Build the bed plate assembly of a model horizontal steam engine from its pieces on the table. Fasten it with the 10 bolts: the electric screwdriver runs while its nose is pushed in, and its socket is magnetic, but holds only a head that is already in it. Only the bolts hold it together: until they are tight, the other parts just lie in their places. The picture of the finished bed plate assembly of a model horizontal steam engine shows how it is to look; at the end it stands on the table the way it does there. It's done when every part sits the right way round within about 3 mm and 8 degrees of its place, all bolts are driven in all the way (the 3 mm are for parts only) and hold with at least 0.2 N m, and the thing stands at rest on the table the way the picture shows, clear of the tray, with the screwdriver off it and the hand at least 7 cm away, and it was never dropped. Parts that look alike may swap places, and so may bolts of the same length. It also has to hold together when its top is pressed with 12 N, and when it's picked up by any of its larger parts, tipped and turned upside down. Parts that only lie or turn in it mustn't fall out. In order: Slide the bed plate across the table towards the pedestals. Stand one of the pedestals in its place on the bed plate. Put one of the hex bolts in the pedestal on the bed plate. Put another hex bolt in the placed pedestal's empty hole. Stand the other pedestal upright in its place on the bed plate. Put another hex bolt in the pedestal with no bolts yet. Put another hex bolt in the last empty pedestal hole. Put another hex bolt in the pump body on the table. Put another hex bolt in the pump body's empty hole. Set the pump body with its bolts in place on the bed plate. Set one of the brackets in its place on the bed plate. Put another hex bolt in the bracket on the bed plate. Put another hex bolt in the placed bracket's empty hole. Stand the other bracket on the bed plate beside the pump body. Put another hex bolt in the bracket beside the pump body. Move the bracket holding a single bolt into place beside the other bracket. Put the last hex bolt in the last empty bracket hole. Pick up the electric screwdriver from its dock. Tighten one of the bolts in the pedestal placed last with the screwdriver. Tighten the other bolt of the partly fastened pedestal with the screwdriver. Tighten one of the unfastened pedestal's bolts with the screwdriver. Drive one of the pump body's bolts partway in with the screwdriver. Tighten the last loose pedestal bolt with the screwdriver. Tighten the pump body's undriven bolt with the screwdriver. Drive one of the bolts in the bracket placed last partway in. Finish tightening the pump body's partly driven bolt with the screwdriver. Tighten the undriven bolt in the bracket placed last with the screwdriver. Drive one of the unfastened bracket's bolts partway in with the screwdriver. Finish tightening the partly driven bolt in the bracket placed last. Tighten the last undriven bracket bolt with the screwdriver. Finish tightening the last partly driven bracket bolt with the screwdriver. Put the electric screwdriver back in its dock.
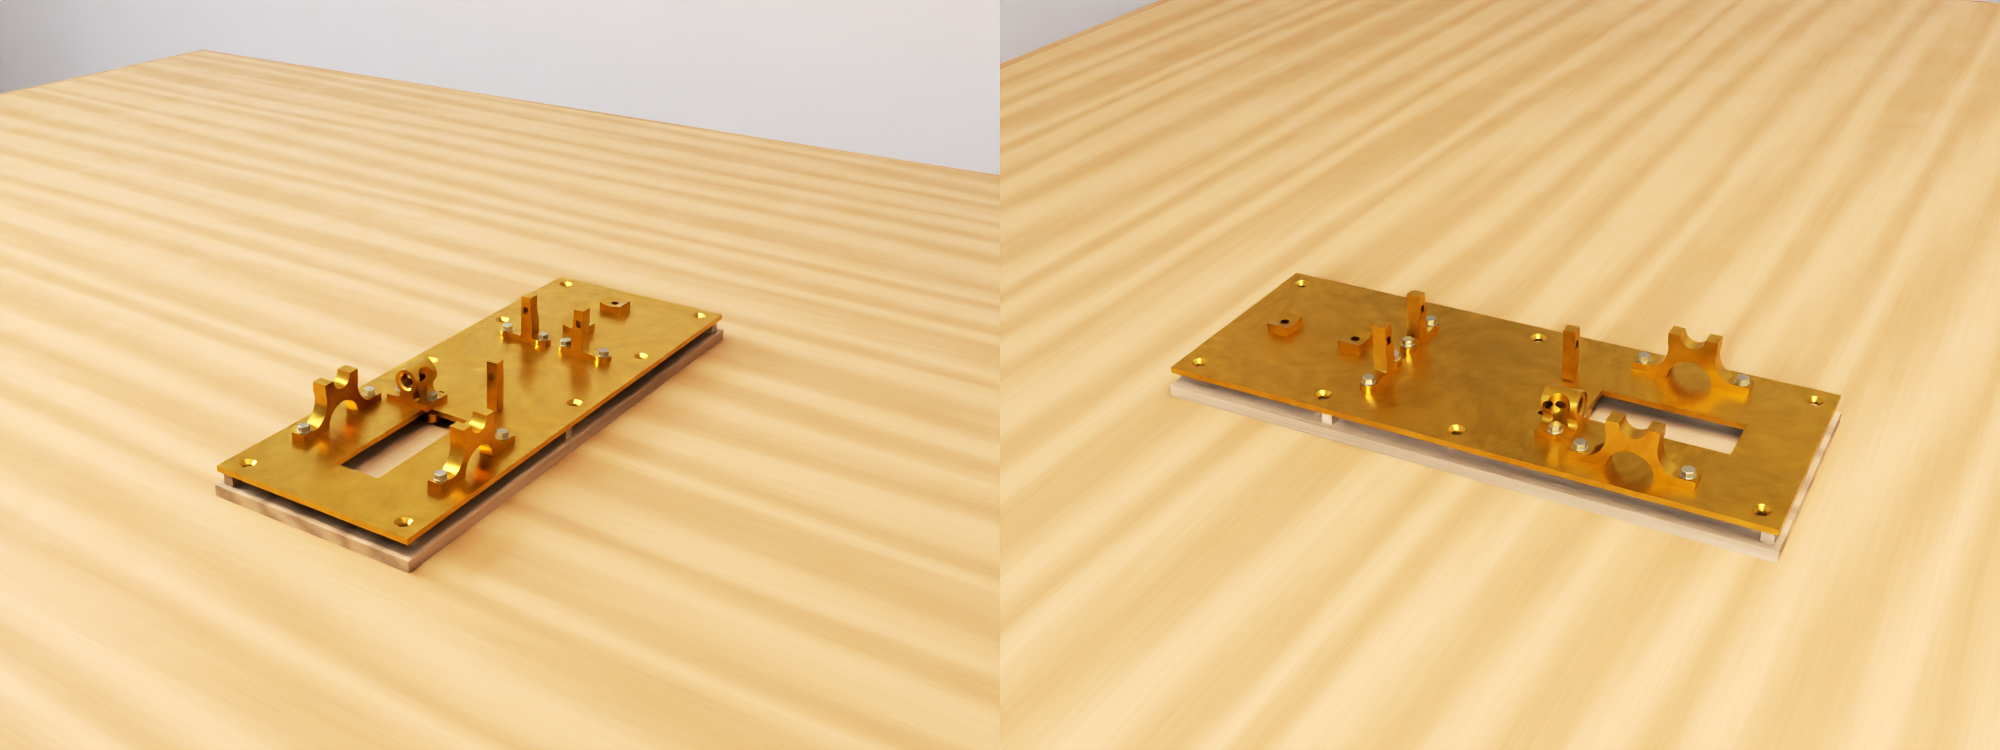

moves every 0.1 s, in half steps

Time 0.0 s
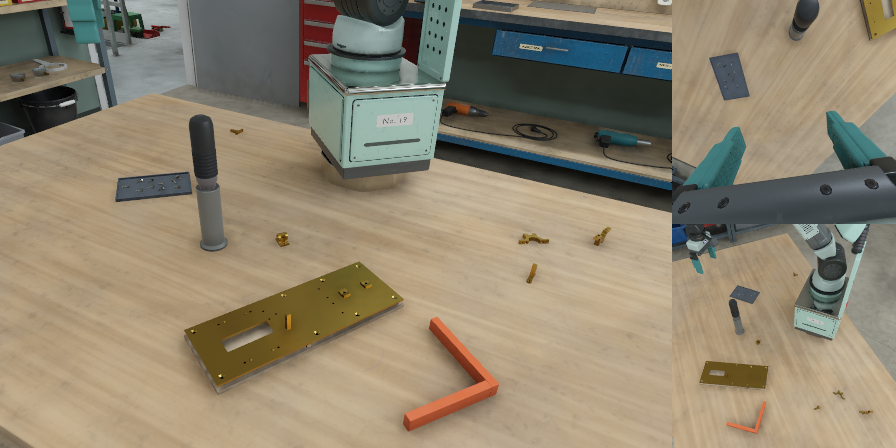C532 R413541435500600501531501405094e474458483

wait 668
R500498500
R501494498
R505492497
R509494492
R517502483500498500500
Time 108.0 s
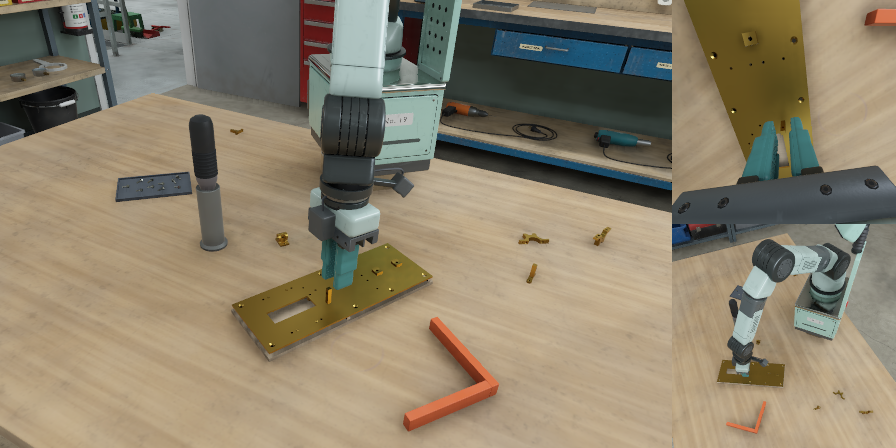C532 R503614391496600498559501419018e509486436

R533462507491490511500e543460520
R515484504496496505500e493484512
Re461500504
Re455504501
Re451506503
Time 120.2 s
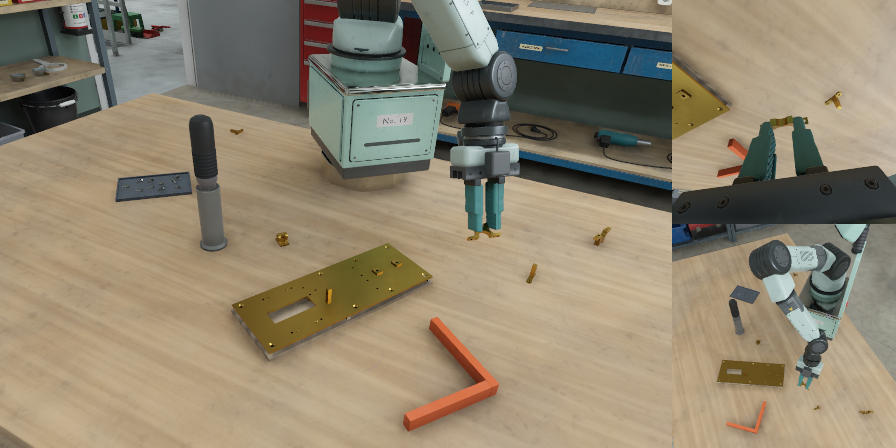C532 R560606416509594467596501528023e505486437

R430496462529490509500
R428496461526490509500e455500510
R422498459528490510500
R416500461532490511500
R410502461534488513500e427558491
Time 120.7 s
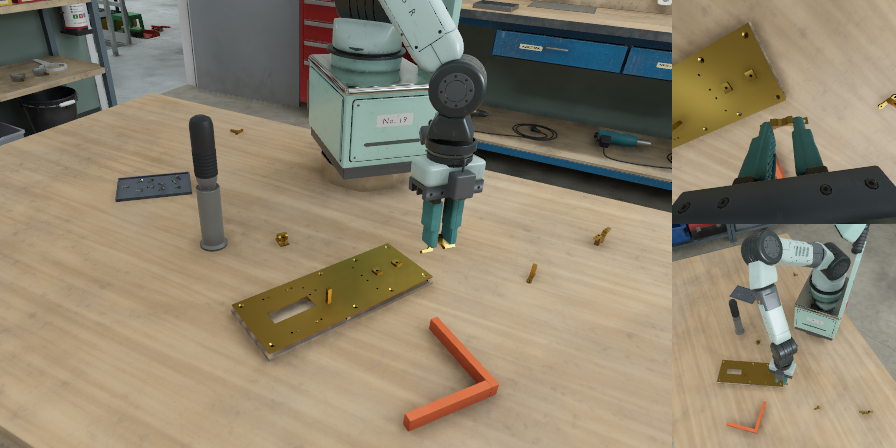C532 R539605405501600494593501537023e492487439

R400502464535486514500
R396500468537486515500
R397500471536486517500
R392500470536486519500
R392502470535486521500e504560477
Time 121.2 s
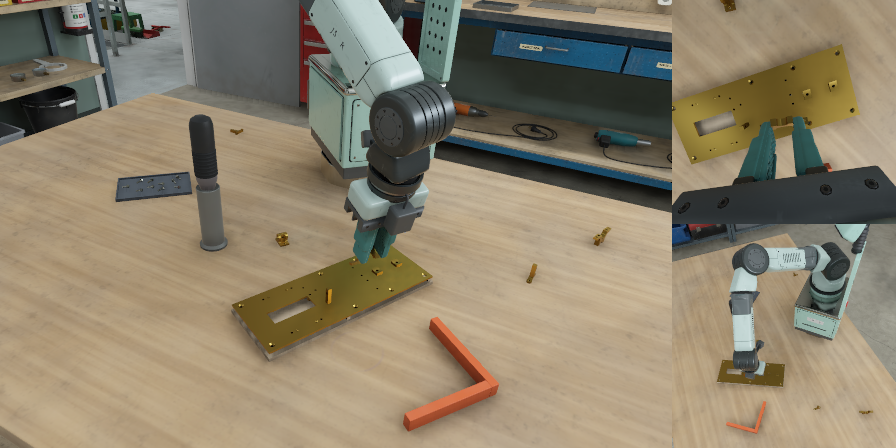C532 R515605397488597523589499546023e483502436

R396506475533486520500
R403512485530488520500
R416522492526488519500
R431530495520490517500
R449536496513492513500
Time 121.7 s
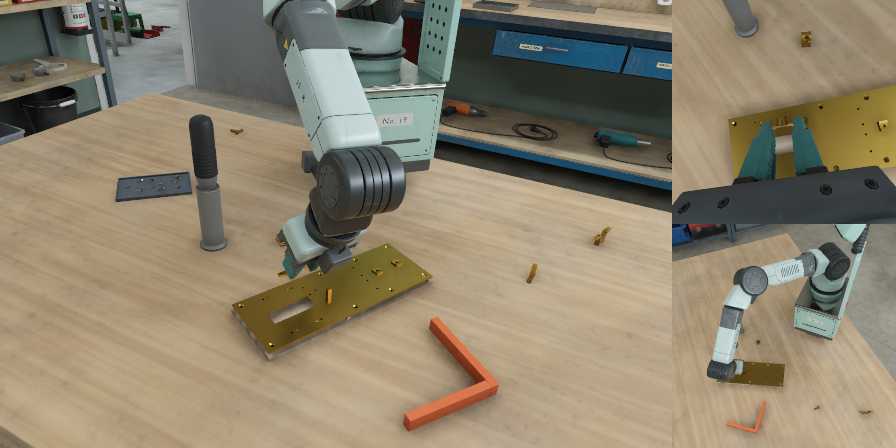C532 R489609392470583547583499555023e486518430

R466538497508494509500
R478534498
R490524499502498501500
R498518499
R501514498
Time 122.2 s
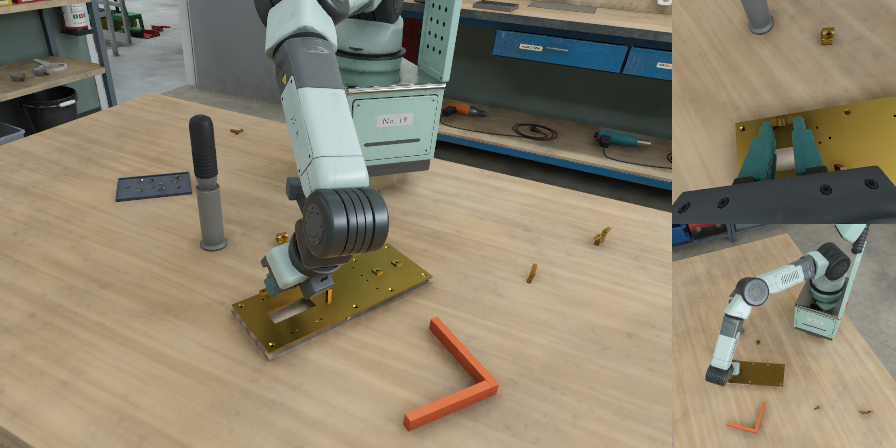C532 R482617392464579550581500558023e488526429

R500510500
R500506500
hold
hold
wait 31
R499500502
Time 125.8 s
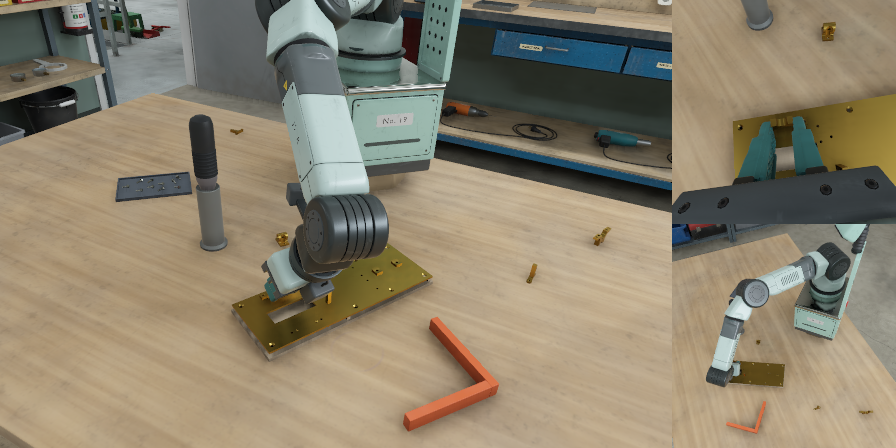C532 R482619392464579550581500558023e489527428

R497500503
hold
R499502502
R500506500
R500506500
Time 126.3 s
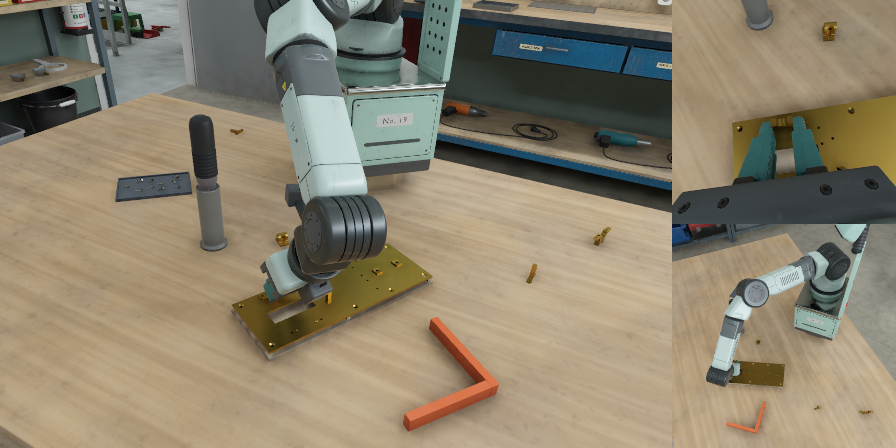C532 R482620392464579550581500558023e488527429

R500504500
R500504500
hold
hold
hold
hold
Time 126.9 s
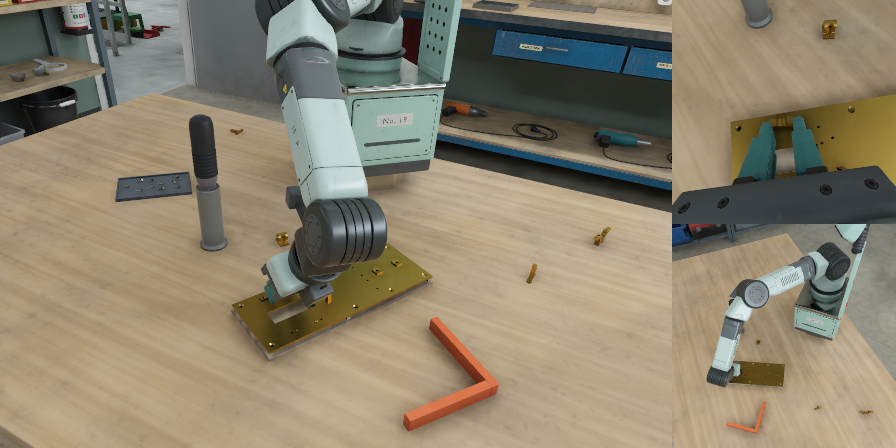C532 R482620392464579550581500558023e488528428

Re524486494
hold
hold
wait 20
R500500500500500500514
R500500500500500500507
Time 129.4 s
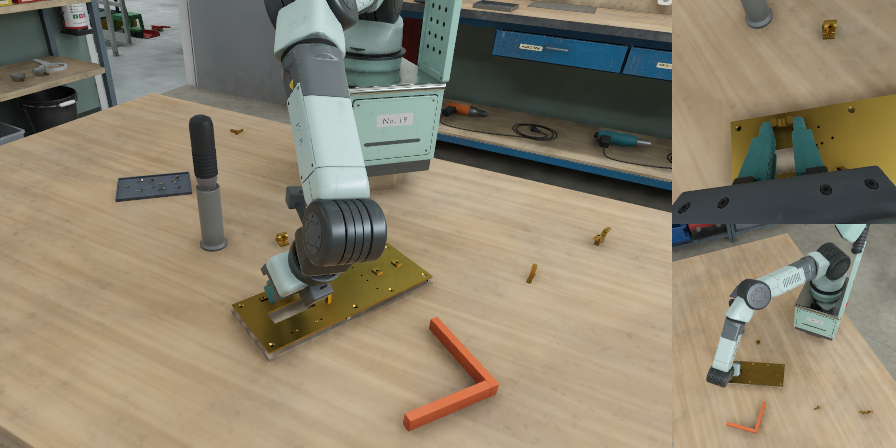C532 R482620392464579550581500558023e491526428

hold
hold
R500500500
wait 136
R500498500
R500490500
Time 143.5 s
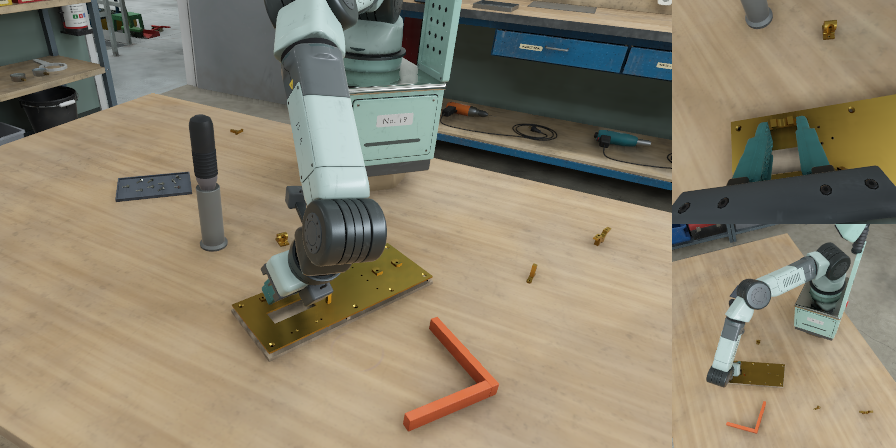C532 R482620392464579550581500558030e491526428

R499480502
R500468503
R498456506502500501500
R490448518502496501500
R482446531503494503500
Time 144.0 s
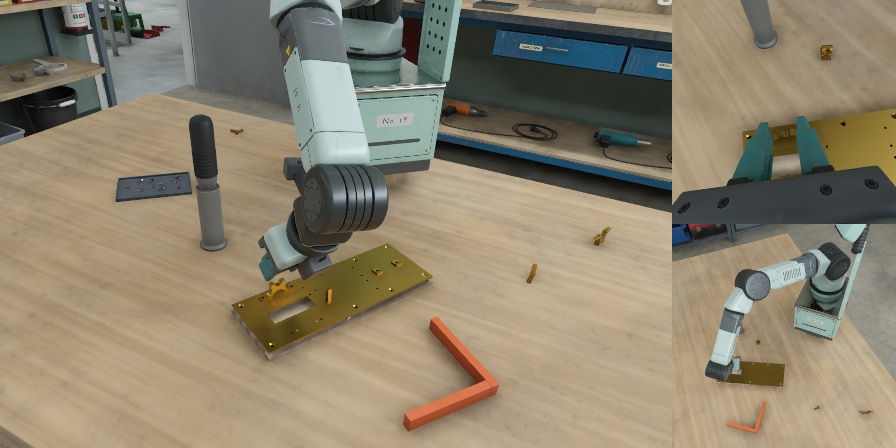C532 R481609395463578550580500560030e490517429

R473446548503490503500
R464454561505488504488e465428533
R453462578506484505500
R450472588507482504500
R457482589506482505500
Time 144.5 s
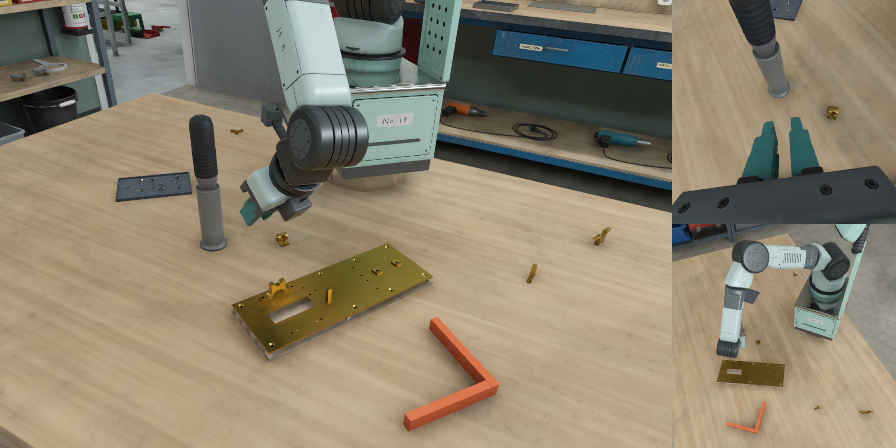C532 R471599412454575548572500569018e481498439

R463492589508482506500
R466498584508482506500
R466500578506482508500e486472523
R466502576505482507500
R465502570505482507500
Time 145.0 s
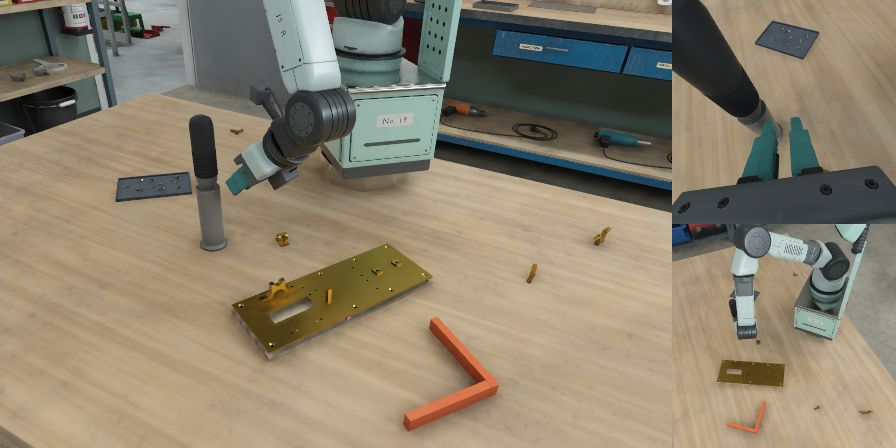C532 R461599434441569542559501581018e478488446

R464500561506482508500
R464498556506482508500
R461496550505482507500
R457496548504482508500
R454498545504480508500
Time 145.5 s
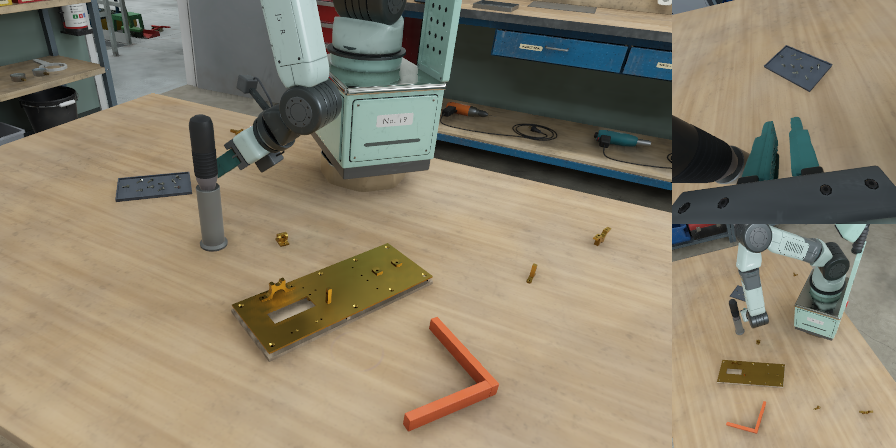C532 R451598449430563534545500590018e476484449

R451500543504480508500
R445498540504482508500
R442498538504482508500
R435500534504480508500e466510516
R430502530504480508500
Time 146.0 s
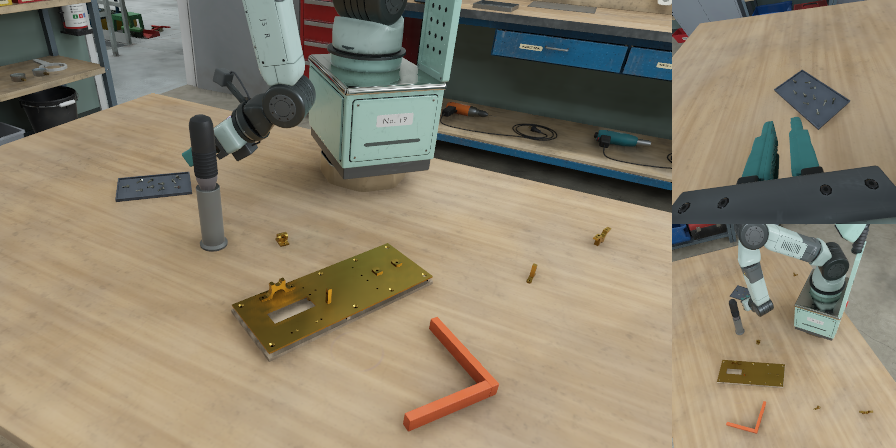C532 R433598460420556521526500597018e471485452

R423502532502482510500
R423500532501482508500
R418502536501480508500
R413508539501480508500
R413516542501482508500
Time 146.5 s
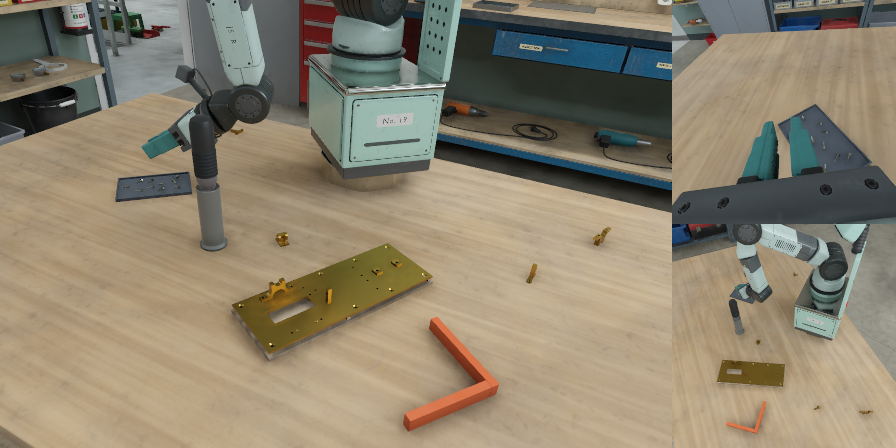C532 R414599469414549509510500599018e458489459

R417524543501484508500
R426538542501484508500
R439548535499488507500
R457550524499492504500
R472548515500494503500
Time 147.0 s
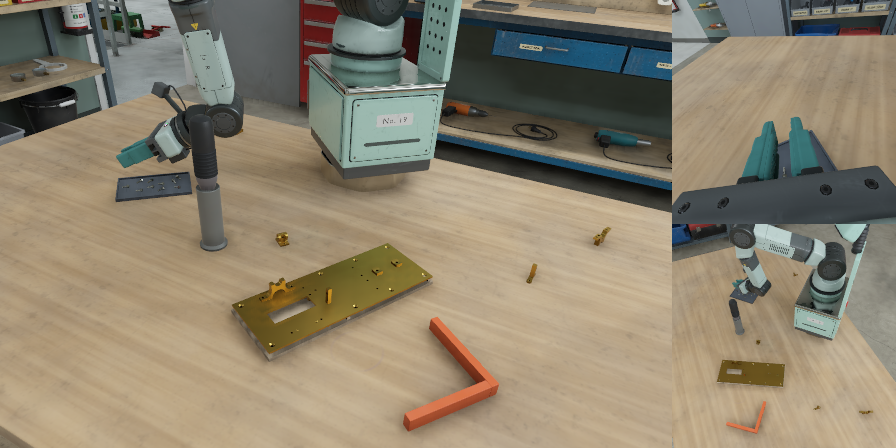C532 R395611479410544498498500600018e445503467

R486550507
R493544502
R497524500
R500506500
hold
hold
